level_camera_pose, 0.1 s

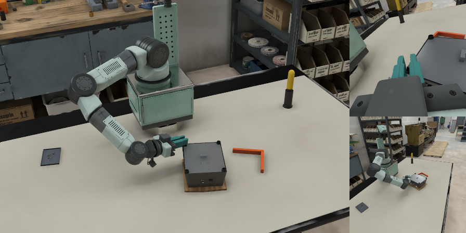R -1 1081 1499, 80 17 57, 58 3 -82, 12. Camera 1198, -2 54 84, 100 3 0
R500770625580517557558503418012

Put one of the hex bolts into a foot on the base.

R500770625580517557558501419012
